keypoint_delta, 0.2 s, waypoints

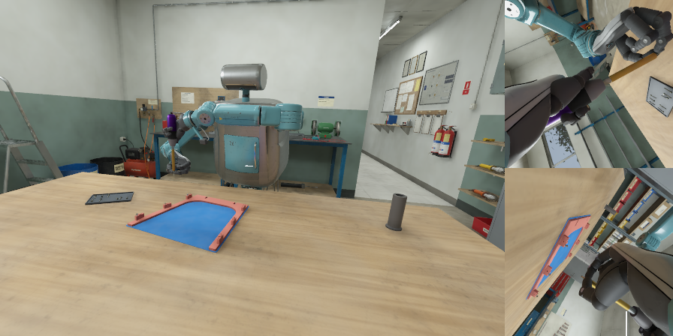R -304 248 880, -16 20 -97, 99 1 -16, 0, tips 19 40 107, 20 52 108, 6 46 62. L -353 104 866, -87 37 -31, 32 -4 -95, 0, tips 66 -96 79, 21 -30 75, 5 -27 62. Base. Camera 353, 1 24 97, 100 -4 0

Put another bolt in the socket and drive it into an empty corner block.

R500499500500500501500500501t501504498i500494496 L500499500501498496499498504t499500501i500500493m500495495 B500500500
